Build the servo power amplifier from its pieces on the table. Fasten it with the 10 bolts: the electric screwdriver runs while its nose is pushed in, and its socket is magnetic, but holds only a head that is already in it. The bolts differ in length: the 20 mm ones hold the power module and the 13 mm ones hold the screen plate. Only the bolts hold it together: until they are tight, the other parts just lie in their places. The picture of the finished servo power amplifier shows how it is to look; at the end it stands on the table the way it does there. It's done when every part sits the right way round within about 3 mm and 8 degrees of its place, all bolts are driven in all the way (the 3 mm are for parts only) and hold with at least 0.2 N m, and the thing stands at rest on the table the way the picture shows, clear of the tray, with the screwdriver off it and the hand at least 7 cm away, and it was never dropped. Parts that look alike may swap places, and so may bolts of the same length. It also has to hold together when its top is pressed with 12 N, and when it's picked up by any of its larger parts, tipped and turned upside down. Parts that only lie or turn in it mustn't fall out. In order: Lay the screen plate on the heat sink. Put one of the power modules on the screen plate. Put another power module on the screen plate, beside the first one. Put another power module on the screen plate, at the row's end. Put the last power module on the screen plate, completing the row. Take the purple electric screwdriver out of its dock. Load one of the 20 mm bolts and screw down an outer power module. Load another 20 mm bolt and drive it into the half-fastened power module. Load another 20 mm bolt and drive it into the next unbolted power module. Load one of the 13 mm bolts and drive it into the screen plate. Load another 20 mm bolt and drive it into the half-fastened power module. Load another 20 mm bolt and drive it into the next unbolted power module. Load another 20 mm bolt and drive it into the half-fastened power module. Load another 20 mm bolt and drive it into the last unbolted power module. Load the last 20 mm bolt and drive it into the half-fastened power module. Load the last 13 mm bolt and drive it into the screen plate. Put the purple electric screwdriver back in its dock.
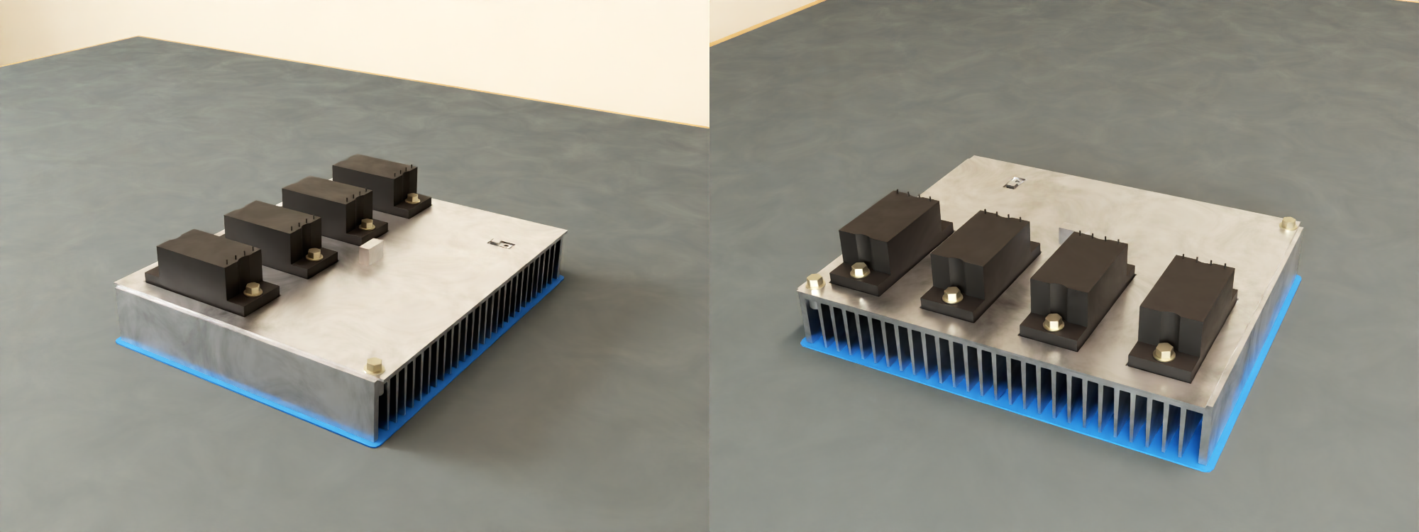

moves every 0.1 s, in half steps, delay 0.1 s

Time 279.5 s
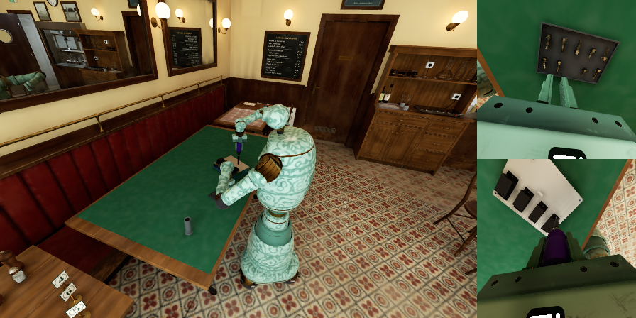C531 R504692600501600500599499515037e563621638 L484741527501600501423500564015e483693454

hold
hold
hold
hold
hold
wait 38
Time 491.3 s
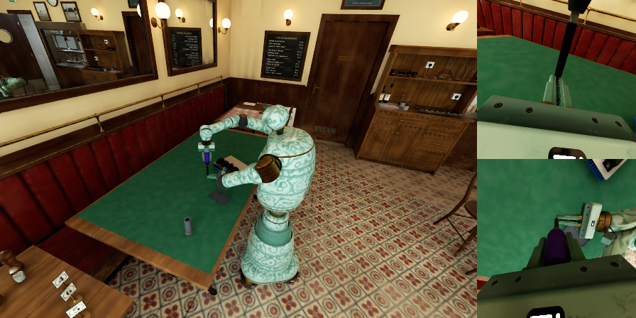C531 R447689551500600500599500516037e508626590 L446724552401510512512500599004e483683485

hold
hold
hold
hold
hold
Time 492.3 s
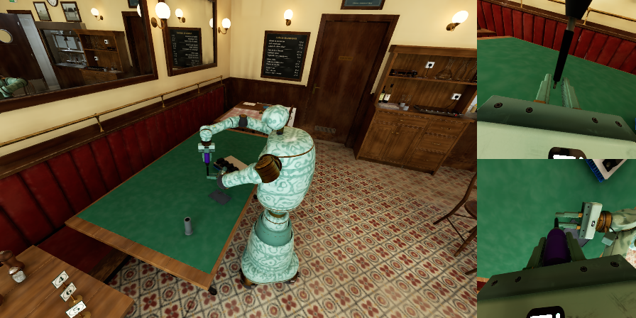C531 R447690551501600500599499515037e508626590 L446724552401510511512500599020e483683485

L507502498
L514502497
L524502495
R501496501 L531504493501500499500
R502496513 L535504492505498491500
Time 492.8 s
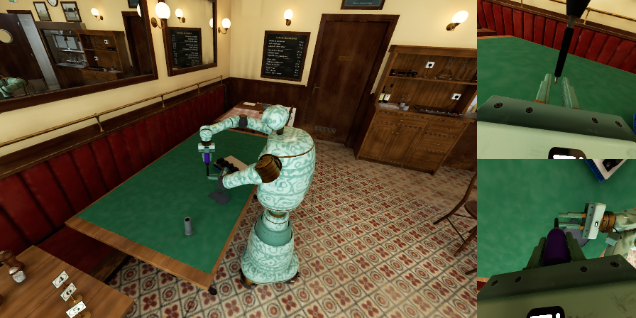C531 R447690551501600500599499515037e508626590 L450725551401510512512500599020e484685484

R504498525 L535504492509498484494
R508496546 L529506489515496473500
R515492566 L524506487519492463500e489502473
R515490583 L519506485523490455500
R515490594 L519508485524488451500
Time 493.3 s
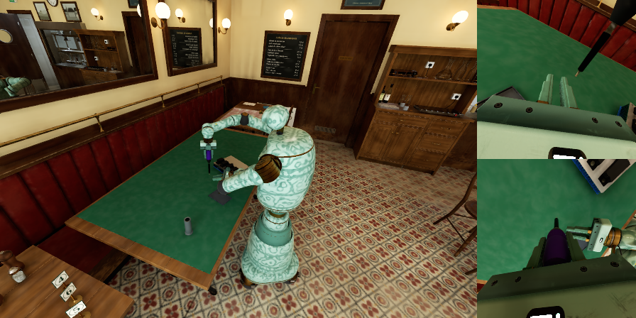C531 R449690564500600500599500516037e511625597 L458726548406533510505485599014e484688479

R514490599 L518510481523484450500
R514490601 L519508480523480450500
R517488601 L521508481521478451500e498510473
R520486601 L521510484518478451500
R520490598 L521512484516476451500
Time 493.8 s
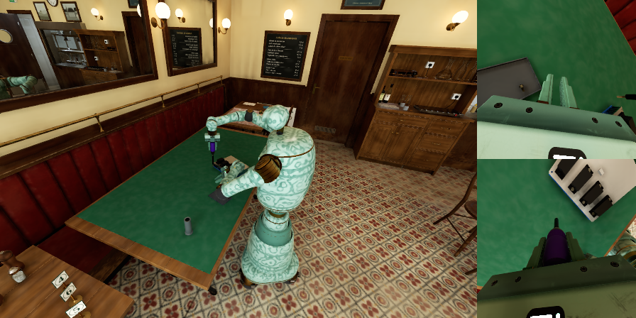C531 R453688591500600500599500516037e521624612 L463729543430571507477468592014e482691470

R518498597 L524510484514474450500
R515506592 L526510481511472450500
R514514584 L526510481509470453500
R512524566 L525512482506468453500
R510530545 L524514484503470453500
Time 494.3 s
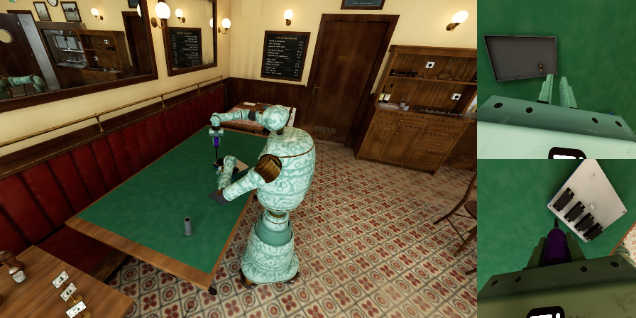C531 R458690617501600500599499515037e529625621 L469733539468595504441477577014e485694466

R505530524 L519518488500474459500
R502526510 L515522492500478467500
R501516501 L510522495499484477500
R501508499 L507522496500490486500
L504516498500496494500
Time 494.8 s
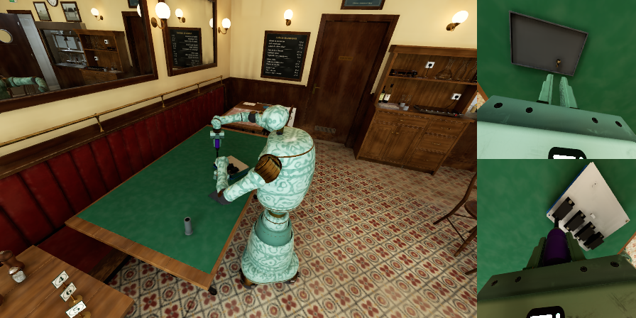C531 R458697622501600500599499515037e530629623 L474738536499600501422499562014e486696466

L500512500
hold
hold
hold
hold
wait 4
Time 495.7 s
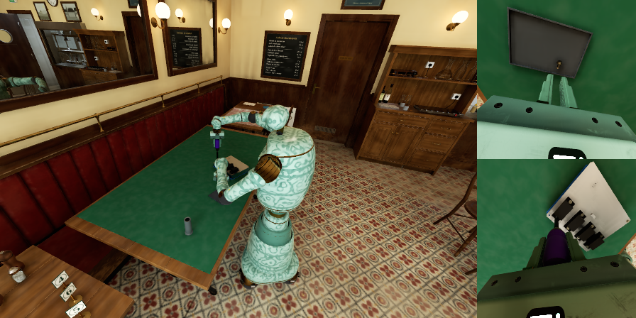C531 R458698621501600500599499515037e530630623 L474741536500600501421500562014e487696466

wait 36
R501498499 L501500499500500500503
R501500499
R500502497 L500502497500500500493
L498504496500502500500
R501500499 L497504494500502500493
R503500500 L496504493500502500500
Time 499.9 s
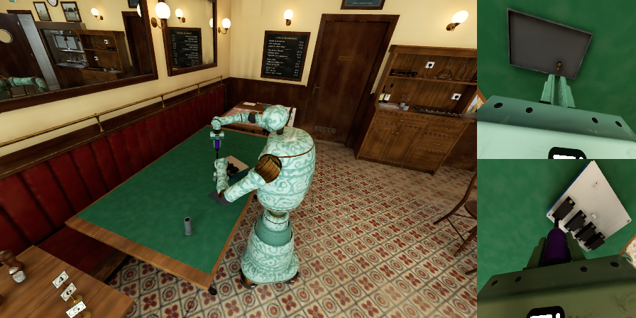C531 R458699621501600500599499515037e529630622 L473742536500600500422500562009e487696466

R503504500 L494504492
R501506499 L496504493500502500500
R501508499 L497506494
R500510500 L497506494500502500500
R501512501 L497504494500502500493
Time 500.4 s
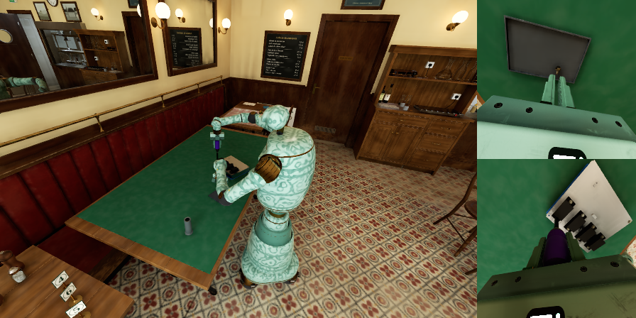C531 R458700621501600501599499515037e529631623 L472743534500600500423500564007e487697464

R501514501 L497506494500504500500
R501514501 L497506494
R501516501 L497508497
R503520500 L497508500
R504524501 L497508500
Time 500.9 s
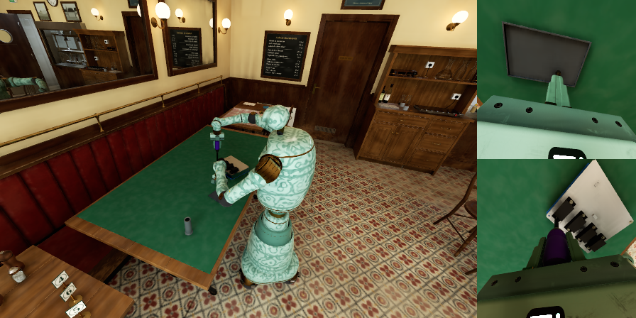C531 R458701621500600500599500516037e529632622 L471745533500600500424500565000e487697463

R499500501 L499500501
R500500503
hold
hold
hold
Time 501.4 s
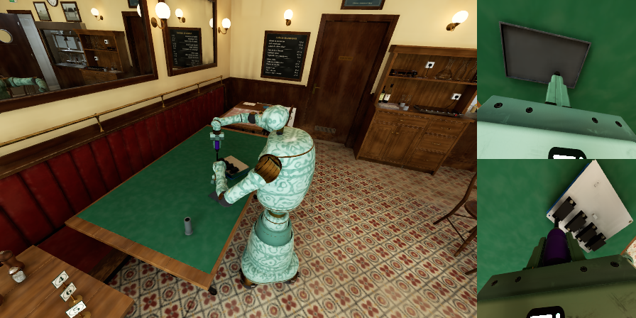C531 R458700621500600500599500516037e529631622 L471746533500600500424500565000e487697463

hold
hold
hold
hold
hold
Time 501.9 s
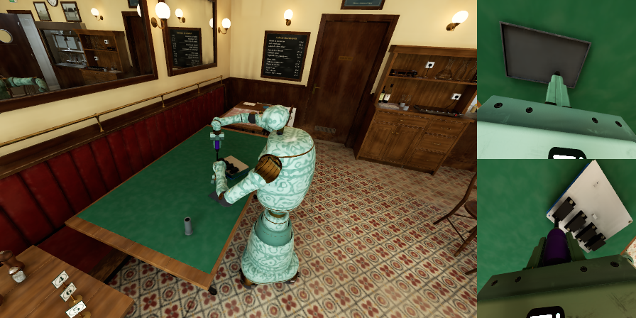C531 R458700621500600500599500516037e529631622 L471745533500600500424500565000e488697463

hold
hold
hold
hold
hold
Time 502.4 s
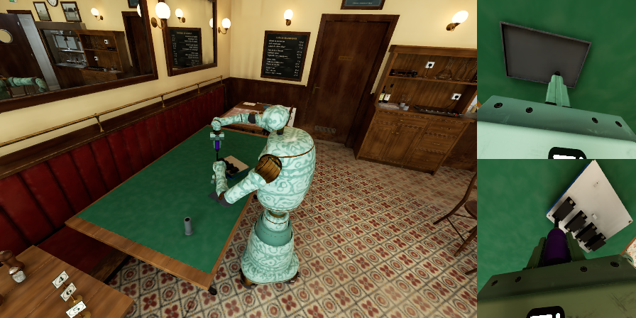C531 R458700621500600500599500516037e529631622 L471745533500600500424500565000e488697463

hold
hold
R503504500
R503498500
R501492501
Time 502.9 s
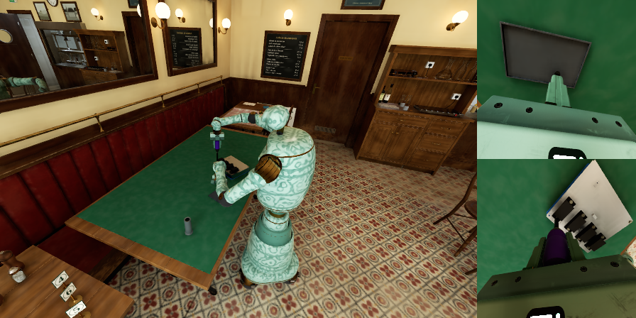C531 R458700621500600500599500516037e529631623 L471745533500600500424500565000e488697463

R501490501
R500486500
hold
R501494499
hold
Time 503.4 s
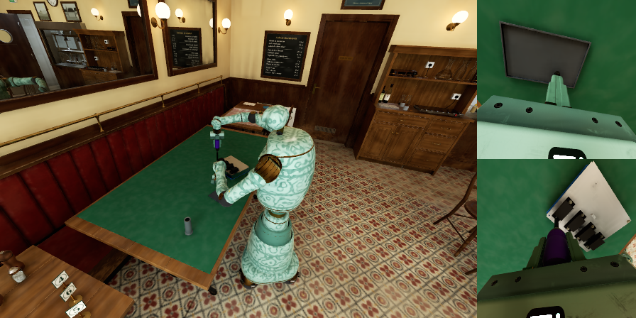C531 R458698621501600500599499515037e530630623 L471745533500600500424500565000e487697463

hold
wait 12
L501502499
R500498500 L500508497
R500500500 L500510497
R501502499 L500506500
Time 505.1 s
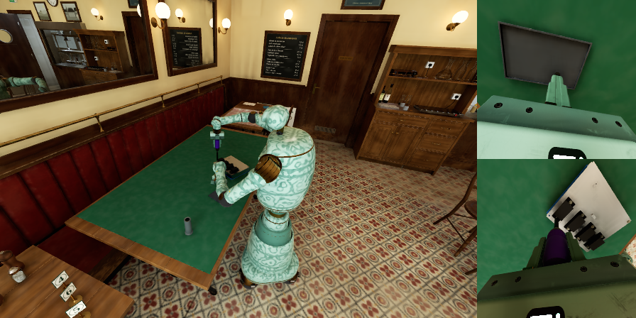C531 R458699622501600500599499515037e530630623 L471747533500600500424500565000e488698463

R501502499 L500504500
R500504500 L497506497
R499504499 L497504494
R501506499 L494504492
R501506499 L493504490
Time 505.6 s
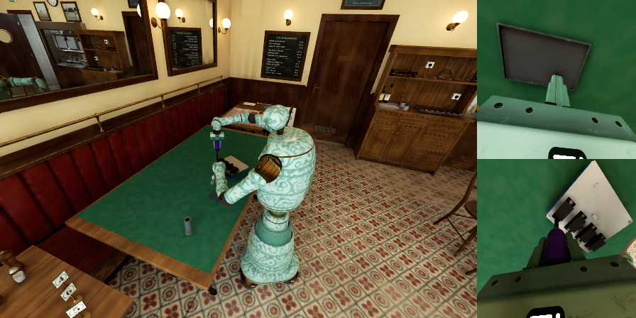C531 R458700621501600500599499515037e529631622 L470747533500600500424500565000e488698463

R500506500 L493504490
R500504500 L494502492
R500504500 L494502492
R501504499
R501504499
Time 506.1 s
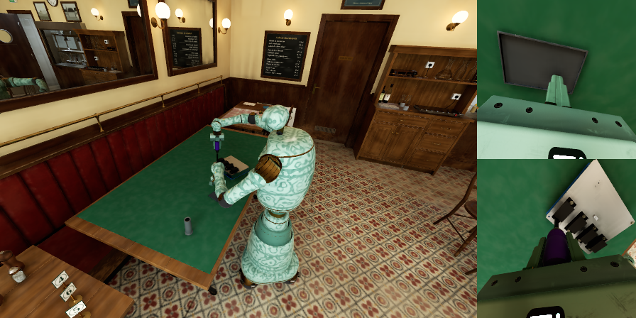C531 R458703622501600500599499515037e529633622 L468747531500600500424500565000e487697461

R500504497 L500500497
R499506499 L500496497500500500514
R500510500 L501492499500500500507
R500510500 L501488501500500500508
R500510500 L503490503
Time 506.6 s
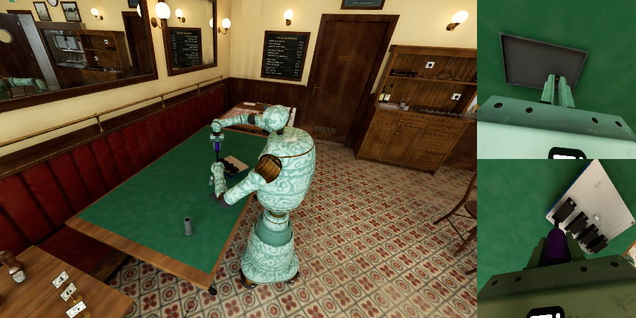C531 R458704621501600500599499515037e529633622 L469746530500600500424500565004e487697461

L503492503500500500505
R501510499 L503492503
L503490506
L504490504
L503490503500500500505
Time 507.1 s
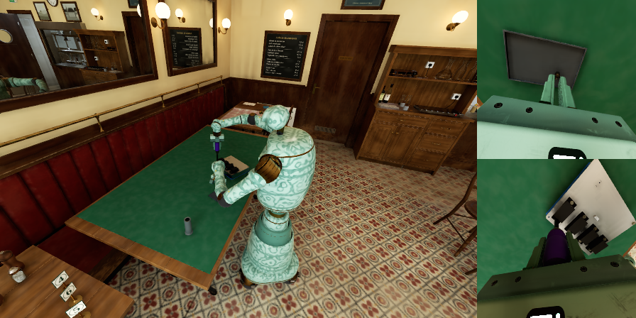C531 R458704621501600501599499515037e529634622 L469743531500600501424500565009e486696461

L503492503
R500510500 L502492504
L502492504
R501510499
L499498501
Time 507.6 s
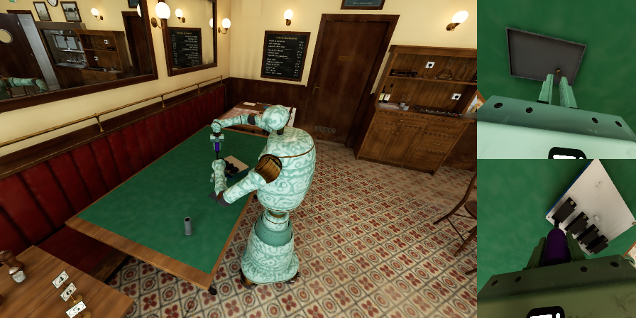C531 R458705621501600500599499515037e529634622 L470741532500600501424500565014e485696462

R500510500
hold
hold
hold
R501508499
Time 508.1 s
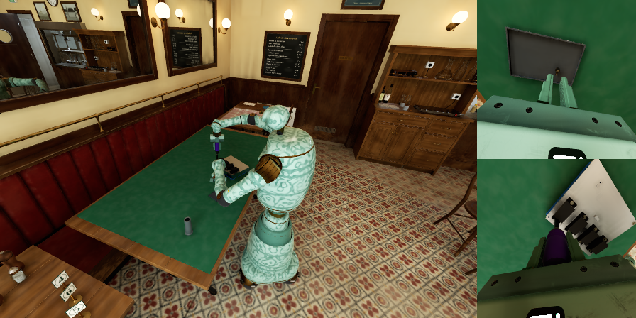C531 R458705621501600500599499515037e528634622 L470741532500600501424500565014e485696462

hold
R501510499
hold
hold
hold
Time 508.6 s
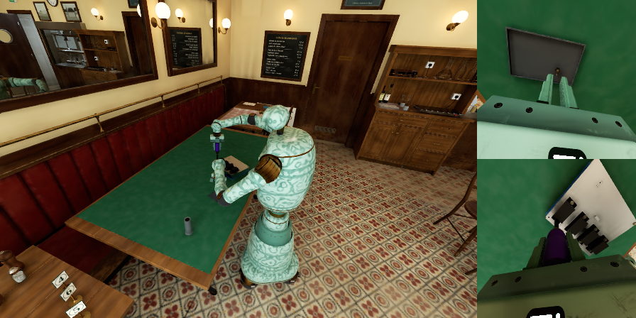C531 R458705621501600501599499515037e529634622 L470741532500600501424500565014e485696462

hold
R501510499
hold
hold
R500510500
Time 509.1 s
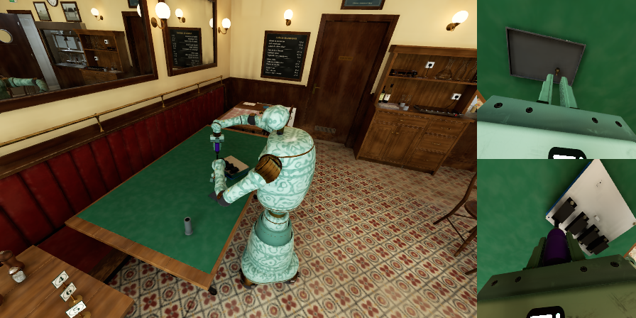C531 R458705621501600501599499515037e529634622 L470741532500600501424500565014e485696462

hold
hold
R500510500
hold
hold
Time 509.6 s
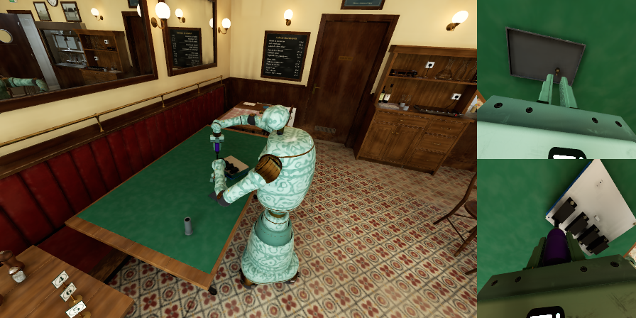C531 R458706621501600500599499515037e528634622 L470741532500600501424500565014e485696462

hold
hold
hold
hold
R500508497
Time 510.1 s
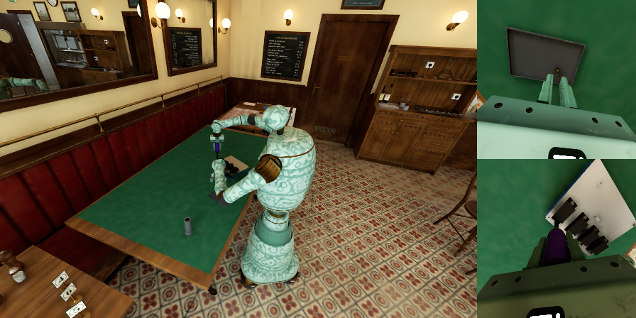C531 R458706622501600500599499516037e528634622 L470741532500600501424500565014e485696462

hold
hold
hold
hold
hold
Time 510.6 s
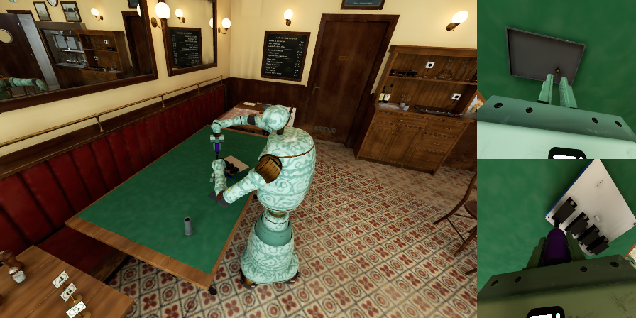C531 R458706621501600501599499515037e528634622 L470741532500600501424500565014e485696462

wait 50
L501502501
L503506500500502500500
L504512501
L504518504500502500500
L504522507500504500500
L503524506
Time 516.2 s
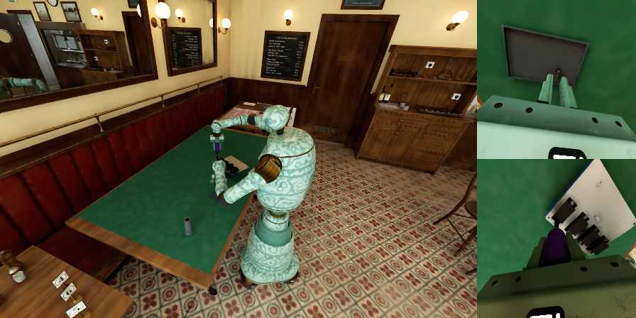C531 R458706621501600501599499515037e528634622 L471744533500600500425500567014e486696463

L502524504500502500500
L500516503
L499510501
L500506500
L500504500
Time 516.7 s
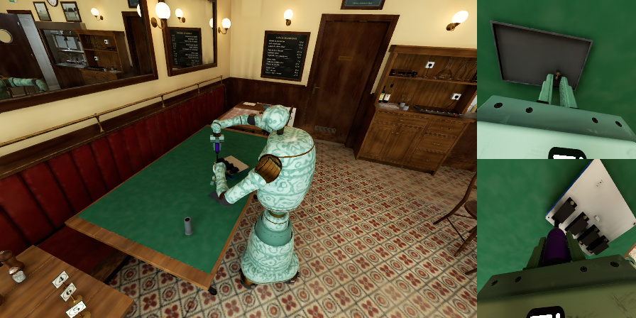C531 R458706621501600501599499515037e528634622 L471749534501600500426500568014e488698464

hold
hold
L500500500500500500494
hold
hold
hold
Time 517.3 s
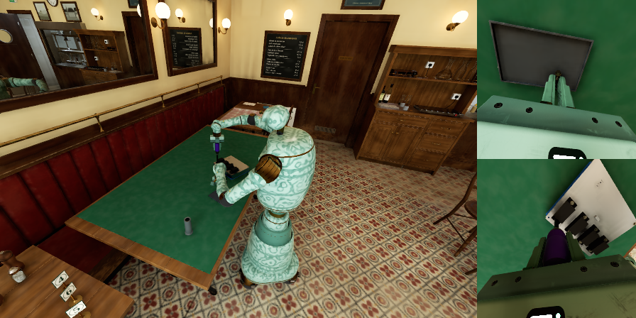C531 R458706621501600501599499515037e528634622 L471749534500600500426500568007e488698464

hold
L497500497
hold
L497498497
L497498497
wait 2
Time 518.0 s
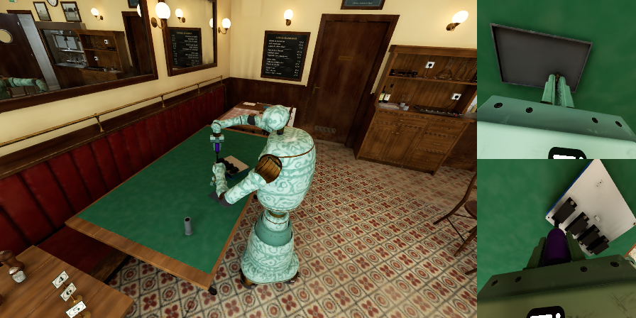C531 R458706621501600501599499515037e528634622 L470749533500600500426500568007e488698463

L500500500500500500493
hold
hold
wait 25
R501506499
R500502500 L500494500
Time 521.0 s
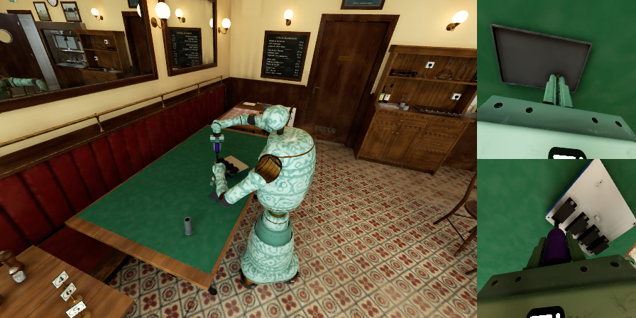C531 R458706621501600501599499515037e528634622 L470749533500600500426500568004e488698463

R500496500 L501486499
R501486499 L500476500500502503500
R503474494 L500468500503506506500
R507454481 L499462504507514513500
R512446467 L499462510510522518500e501500490
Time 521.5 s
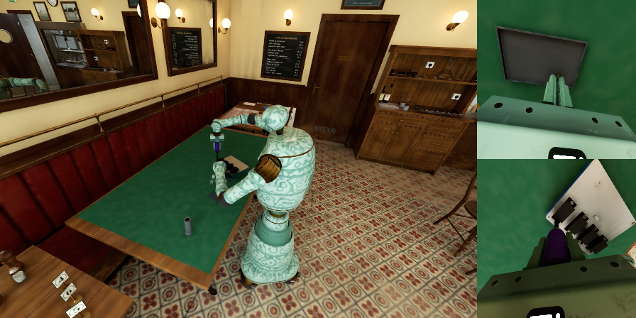C531 R458703621501600501599499515037e529633622 L470744533498600501428498569004e487697462

R518450451 L498466517513530526500
R524456437 L498470523515536534500
R526462423 L499472527515540536500
R527466413 L499474530512540539500
R526472409 L501476534511538541500
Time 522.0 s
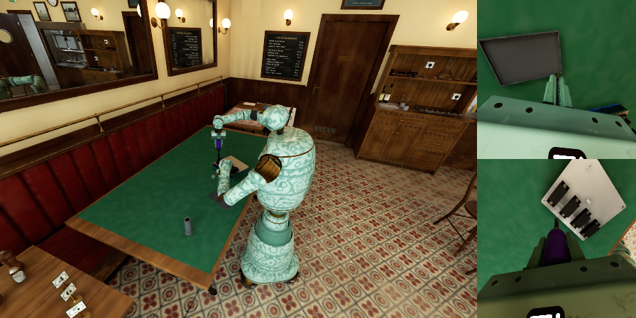C531 R463691607500600501599500515037e533624624 L469735538475595518455473585004e487697458

R526476409 L503478538510536542500
R524480407 L504480537507534545500
R523484406 L507480537506534547500
R522490413 L507482537503532549500
R522494430 L504486537500530550500
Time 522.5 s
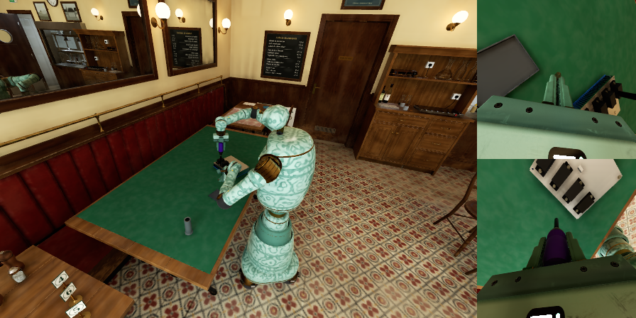C531 R470685582500600501599499515037e530620621 L470729549448577537502457590004e485696458

R516498451 L505488538500528550500
R509498470 L507488539499524551500
R505498486 L507490539496522554500
L508492538496520554500
L507494537494516553500
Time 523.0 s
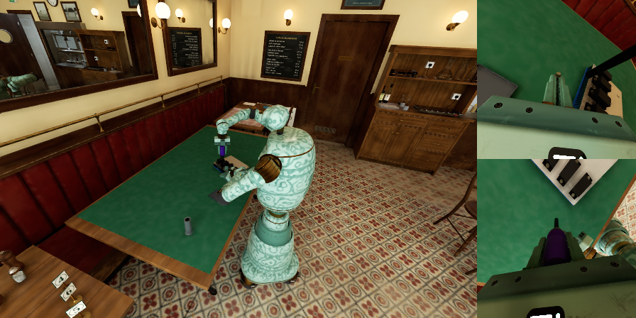C531 R473685570501600500599499515037e527620617 L471726559429547552542470586004e484694464

L507494534494512550500e506494544
L506494525494510541500
L505492518495506531500
L503492511496504518500
R501496499 L502494504497502509500
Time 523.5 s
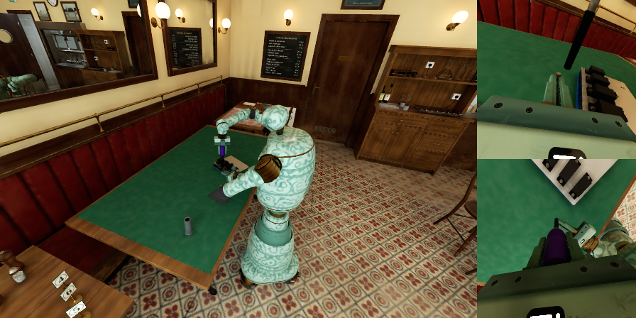C531 R473685570501600500599499515037e527620617 L472724568421518558559497581004e486693474

hold
hold
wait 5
L503498500501500501500
hold
hold
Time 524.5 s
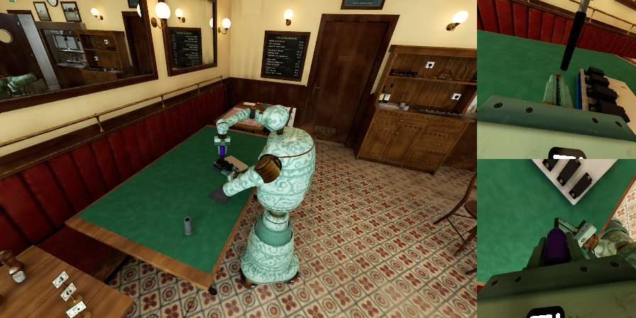C531 R473685570501600500599499515037e527620617 L473724568421515559560500580004e486692474

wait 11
L499496507
L498492514
L497490511
L497490506
L500490503
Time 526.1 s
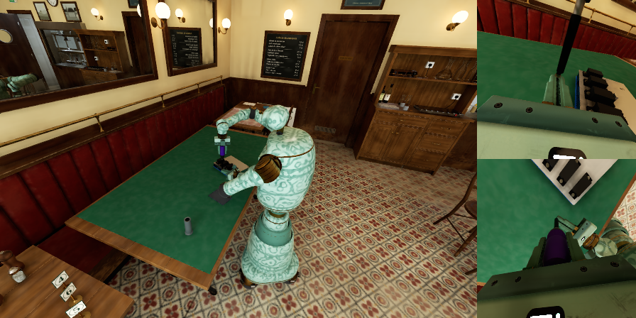C531 R473685570501600500599499515037e527620617 L472722571421515559560500580004e486692476

L501490501
L503490500
L500488500
L500488500
L500486497
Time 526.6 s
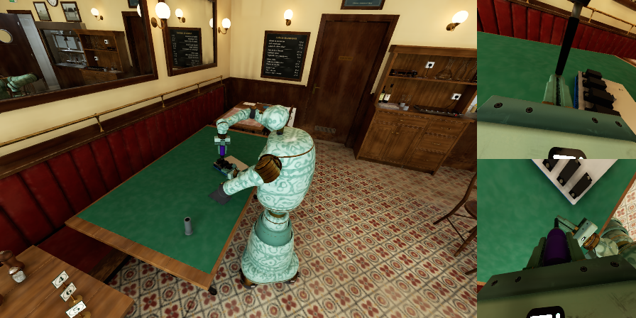C531 R473684570501600500599499515037e527619617 L472721571421515559560500580004e485691476

hold
hold
hold
hold
hold
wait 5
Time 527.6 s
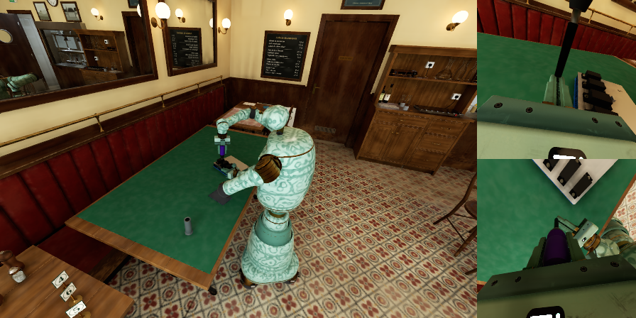C531 R473684570500600500599500515037e527619618 L472720571421515559560500580003e485691476

hold
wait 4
L500496500500500500517
hold
hold
hold
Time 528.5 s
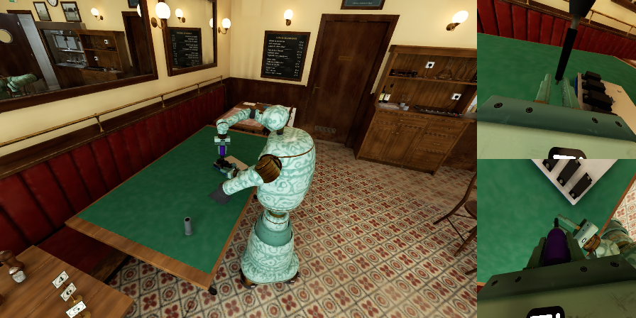C531 R473685570501600500599499515037e527620617 L472719571421515559560500580020e485691476

L504502498
L507502496
L510500493
L517500485
R500496503 L522500480500500500495
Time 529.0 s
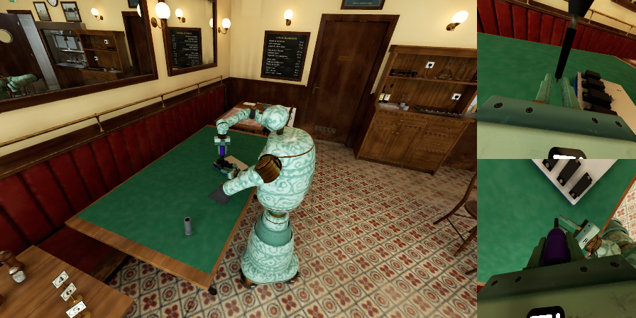C531 R473685570501600500599499515037e527620617 L473719570421515559560500580020e485691475

R496494513 L519498474
R489494526 L512494464
R482494546 L496492452e485496461
R475494564 L480492445
R470492579 L466496437
